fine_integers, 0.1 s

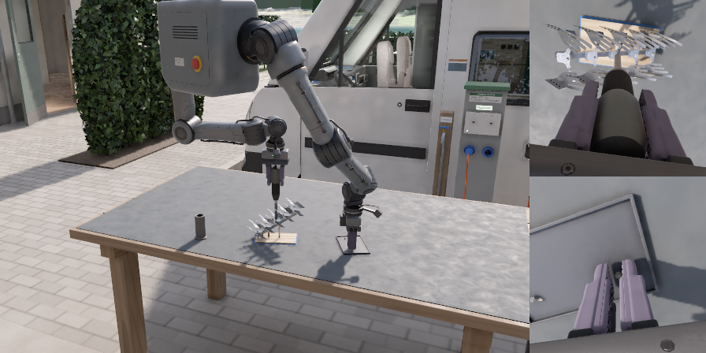R 384 -282 24, 0 -1 -100, -73 -69 0, 11. L 253 -21 232, 0 0 -100, -63 78 0, 37. Base. Camera -932 -1284 820, 63 71 -31, 74 -67 -1
38406,-28240,2440,28802,-12416,19,1137,25337,-2140,23234,-10458,29616,-55,3699,0,0,0

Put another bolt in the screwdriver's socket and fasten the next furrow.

38411,-28247,2442,28803,-12418,21,1137,25115,-2364,23275,-10445,29617,-46,0,3,-8,-1
